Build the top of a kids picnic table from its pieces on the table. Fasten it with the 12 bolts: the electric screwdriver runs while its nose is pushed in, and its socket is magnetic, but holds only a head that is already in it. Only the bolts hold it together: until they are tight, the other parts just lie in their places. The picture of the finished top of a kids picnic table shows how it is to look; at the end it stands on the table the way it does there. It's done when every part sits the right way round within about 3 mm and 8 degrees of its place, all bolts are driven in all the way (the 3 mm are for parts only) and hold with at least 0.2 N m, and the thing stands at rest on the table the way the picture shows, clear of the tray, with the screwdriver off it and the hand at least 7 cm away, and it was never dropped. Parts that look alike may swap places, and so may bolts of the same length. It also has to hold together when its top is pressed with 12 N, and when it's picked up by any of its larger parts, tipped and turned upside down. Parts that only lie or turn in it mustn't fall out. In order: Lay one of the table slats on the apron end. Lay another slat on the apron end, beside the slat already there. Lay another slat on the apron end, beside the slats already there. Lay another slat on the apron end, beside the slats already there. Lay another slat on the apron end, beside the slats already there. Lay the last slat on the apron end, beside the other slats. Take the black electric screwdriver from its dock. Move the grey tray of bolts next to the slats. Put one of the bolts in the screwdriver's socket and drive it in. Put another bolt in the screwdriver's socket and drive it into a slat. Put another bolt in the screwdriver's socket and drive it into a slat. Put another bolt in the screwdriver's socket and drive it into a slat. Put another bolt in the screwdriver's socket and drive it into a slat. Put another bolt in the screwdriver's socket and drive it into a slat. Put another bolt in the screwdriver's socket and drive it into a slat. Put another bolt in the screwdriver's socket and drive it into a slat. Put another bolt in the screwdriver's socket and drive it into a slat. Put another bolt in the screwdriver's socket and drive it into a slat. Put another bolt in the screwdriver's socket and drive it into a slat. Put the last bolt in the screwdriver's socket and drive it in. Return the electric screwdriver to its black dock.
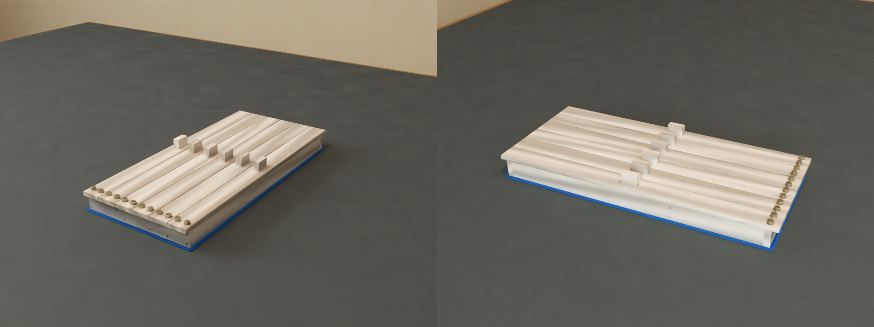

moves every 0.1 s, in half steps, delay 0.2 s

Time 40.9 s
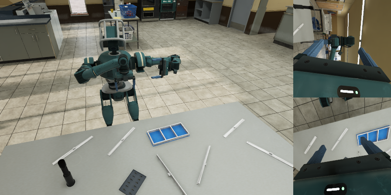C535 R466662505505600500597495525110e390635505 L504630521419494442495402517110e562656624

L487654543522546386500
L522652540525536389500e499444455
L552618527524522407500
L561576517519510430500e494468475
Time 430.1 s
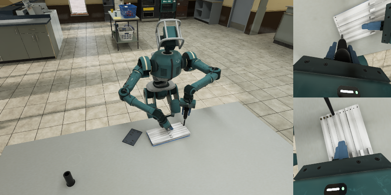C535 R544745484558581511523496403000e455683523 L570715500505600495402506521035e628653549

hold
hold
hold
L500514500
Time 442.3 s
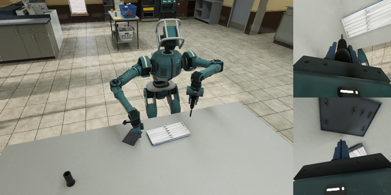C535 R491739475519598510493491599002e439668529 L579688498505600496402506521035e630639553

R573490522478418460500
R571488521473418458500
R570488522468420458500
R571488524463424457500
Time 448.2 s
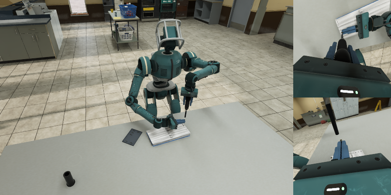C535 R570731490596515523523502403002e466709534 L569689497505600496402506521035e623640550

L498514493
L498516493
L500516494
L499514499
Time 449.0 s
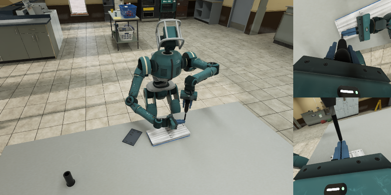C535 R570732490596516523523502403002e466709534 L568694496505600496402506521035e622642549

L500514503
hold
L501506501
L501500501
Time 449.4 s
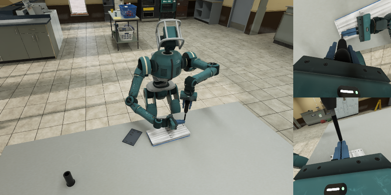C535 R570732490596516523523501403002e466709535 L568696496505600495402506521035e622643549

L501494499
L500494500
L500496500
hold
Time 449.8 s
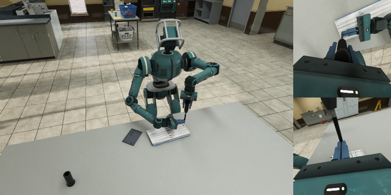C535 R570731490596515523523501403002e466709535 L568695495505600496402506521035e622643549

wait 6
R500500500
hold
hold
hold
R500500500500500500515
R500500500500500500507
hold
hold
hold
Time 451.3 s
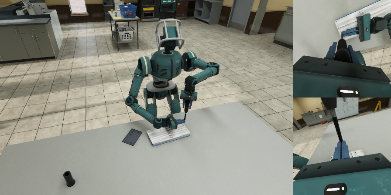C535 R570731490596515523523501403002e466709535 L568695495505600496402506521035e622643549

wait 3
L500496500
L500492500
R497500500 L500486500
R493500499 L501484501
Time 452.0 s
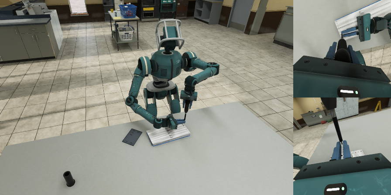C535 R570731490596515523523501403008e466709535 L568695495505600496402506521035e622643549

R484500496 L501488501
R471500492 L504500504
R461502488499500504500 L507518507
R454504487496500513500 L510540507
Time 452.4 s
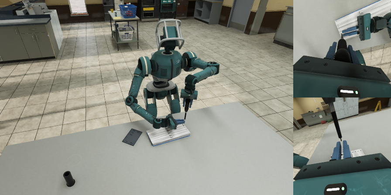C535 R568731490596515523523501403008e465709535 L569692496505600496402506521035e622642549

R456508488494500524493 L509552508
R460516490488500539500 L509550508
R466518492486500550500 L506542506
R467520494483498558500 L503528503
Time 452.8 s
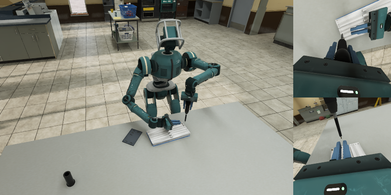C535 R559732487594525522523501403006e459705534 L570700497505600496402506521035e625645549

R467522494483498561500 L500516500
R469524492485500557500
R471526492486502547500 L500500500
R480530495490500534500
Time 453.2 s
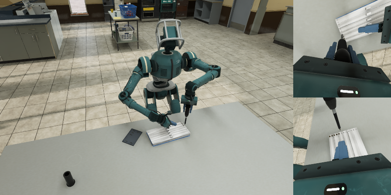C535 R550735485577562518523499403000e454693528 L571707498505600496402506521035e626648549

R489530497493500521500
R496526499
R499518499500500503500
hold
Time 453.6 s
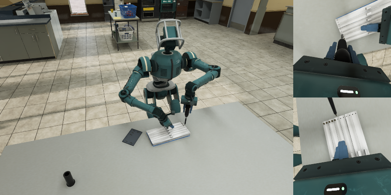C535 R545740483558581511523497403000e455688525 L571707498505600496402506521035e626649549

hold
hold
hold
hold
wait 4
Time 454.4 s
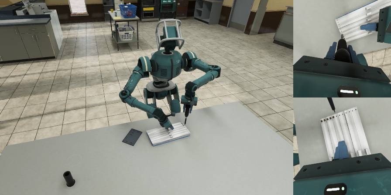C535 R545742483557581511523497403000e456689525 L571707498505600496402506521035e626649549

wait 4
L500504500
L500510500
L500516500
L500518500
L500516500
L500512500
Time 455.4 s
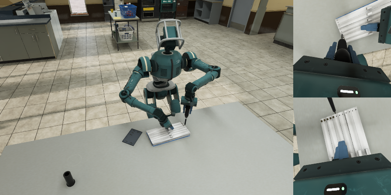C535 R545742483557581511523497403000e456689525 L571709498505600496402506521035e626650549

L499508499
L499504499
L500502500
hold
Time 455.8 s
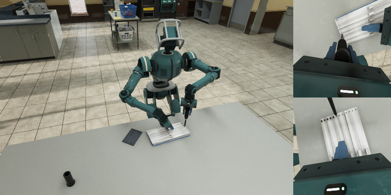C535 R545742483557581511523497403000e456689525 L571712497505600496402506521035e626651549

L500498500
hold
hold
hold
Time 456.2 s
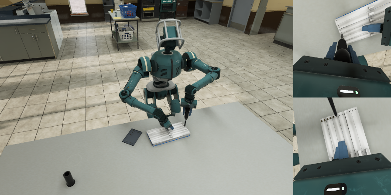C535 R545742483557581511523497403000e456689525 L571713497505600496402506521035e626652549

hold
L500500500
L500502500
L500506500
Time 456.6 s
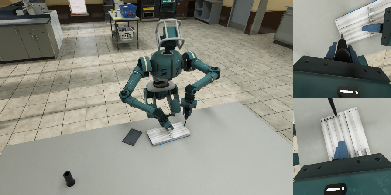C535 R545742483557581511523497403000e456689525 L571713497505600496402506521035e626652549

L499510501
L500512503
L500516503
R500502500 L501516501
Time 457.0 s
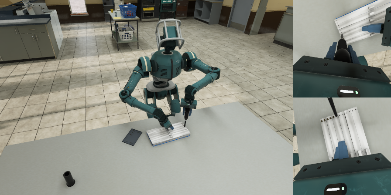C535 R545742483557581511523497403000e456689525 L571714497505600496402506521035e626652549

L501514501
R500502500
R500504500
R499510501 L501512501
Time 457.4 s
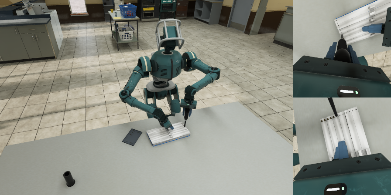C535 R545742483557581511523497403000e456689525 L571715498505600495402506521035e626653549

R497514503
R497514503 L501512501
R497512500
hold
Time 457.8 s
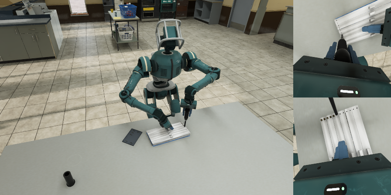C535 R545744484557581511523497403000e456689525 L571715498505600495402506521035e626653549

R497510500
hold
L501512501
hold
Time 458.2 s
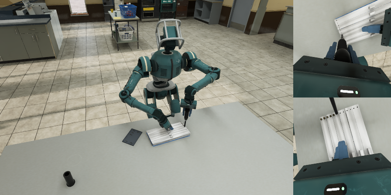C535 R544745484558581511523497403000e456690525 L571715498505600495402506521035e626653549

L501514501
hold
hold
hold
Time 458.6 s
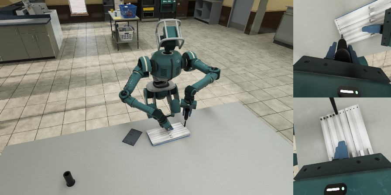C535 R544745484558581511523497403000e456690526 L571715498505600495402506521035e627653549

hold
hold
hold
L501514501
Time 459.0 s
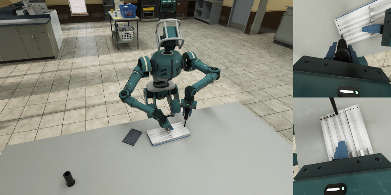C535 R544745484558581511523497403000e456690526 L571715498505600495402506521035e627653549

hold
hold
hold
hold
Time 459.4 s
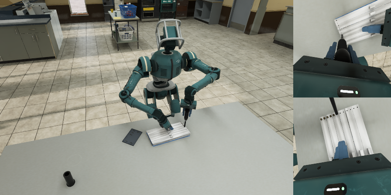C535 R544745484558581511523497403000e456690526 L571715498505600495402506521035e627653549

hold
hold
hold
hold
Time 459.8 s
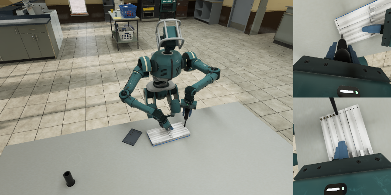C535 R544745484558581511523497403000e456690526 L571715498505600495402506521035e627653549

hold
hold
hold
hold
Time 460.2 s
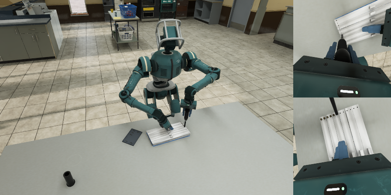C535 R544745484558581511523497403000e456690526 L571715498505600495402506521035e627653549

hold
hold
hold
hold
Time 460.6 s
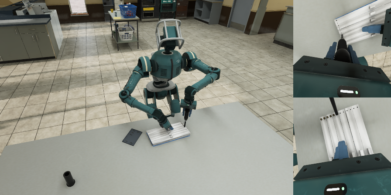C535 R544745484558581511523497403000e456690526 L571716498505600495402506521035e627653549

hold
hold
hold
hold
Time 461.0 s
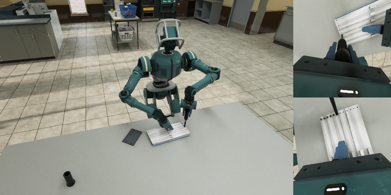C535 R544745484558581511523497403000e456690526 L571716498505600495402506520035e627653549

hold
hold
hold
hold
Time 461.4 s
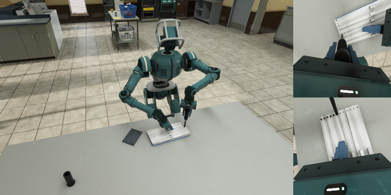C535 R544745484558581511523497403000e456690526 L571716498505600495402506521035e627653549

hold
hold
hold
hold
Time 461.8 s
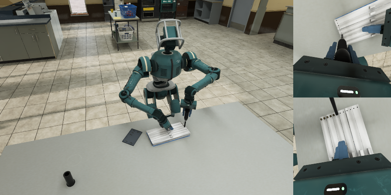C535 R544745484558581511523497403000e456690526 L571716498505600495402506521035e627653549

hold
hold
hold
hold
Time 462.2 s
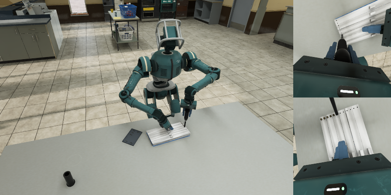C535 R544745484558581511523497403000e456690526 L571716498505600495402506521035e627653549

hold
hold
hold
hold
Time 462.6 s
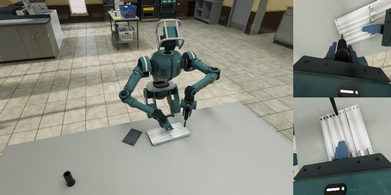C535 R544745484558581511523497403000e456690526 L571716498505600495402506521035e627653549

hold
hold
hold
hold
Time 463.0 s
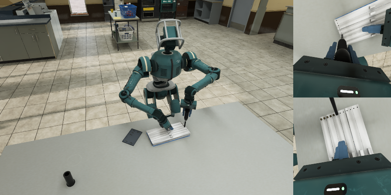C535 R544745484558581511523497403000e456690526 L571716498505600495402506521035e627653549

hold
hold
hold
hold
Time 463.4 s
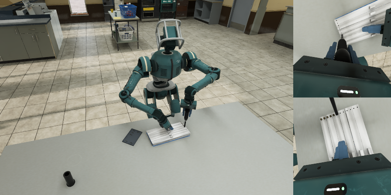C535 R544745484558581511523497403000e456690526 L571716498505600495402506521035e627653549

hold
hold
hold
hold
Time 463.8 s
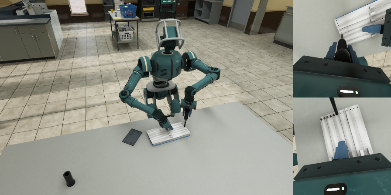C535 R544745484558581511523497403000e456690526 L571716498505600495402506521035e627653549

hold
hold
hold
hold
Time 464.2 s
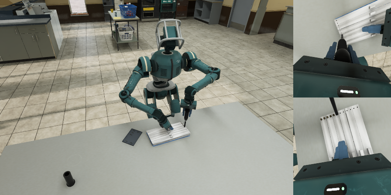C535 R544745484558581511523497403000e456690526 L571716498505600495402506521035e627653549

hold
hold
hold
L500508500
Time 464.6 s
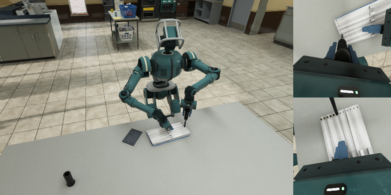C535 R544745484558581511523497403000e456690526 L571716498505600495402506521035e627653549

L500504500
L500500500
L500494500
L500486500
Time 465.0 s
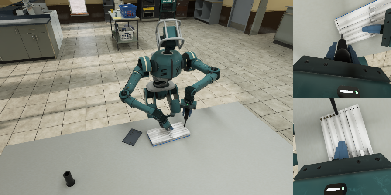C535 R544745484558581511523497403000e456690526 L571715498505600495402506521035e626653549

R497504500 L501474499
R497494500 L501462499
R497482500500502503500 L504456498
R494468500503506503500 L508450500
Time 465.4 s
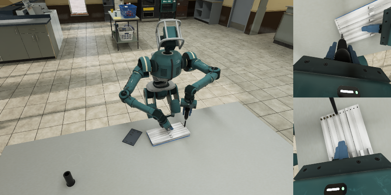C535 R544745484558581511523497403000e455690525 L571712498505600496402506521035e626652549

R484468499510518507514 L516442501
R472478498520536514509 L521434501
R457490495530552520500 L523434502
R445498497539568523500e471474508 L521442504
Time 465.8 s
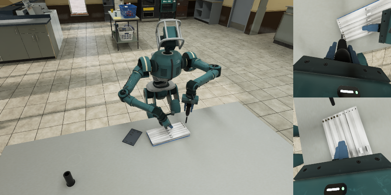C535 R542740484556582511517501402000e454687525 L573702497505600496402506521035e627647550

R436504497543578527500 L520452502
R433506498542582529500 L513468501
R435506496539584529500 L506482500
R435508496536586526500
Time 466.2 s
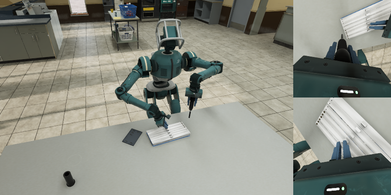C535 R528739486546588509469525408008e448682527 L577690498505600496402506521035e630641552

R435508496533588526500
R433508498532588525500
R435506496529588525500
R436506497528588523500
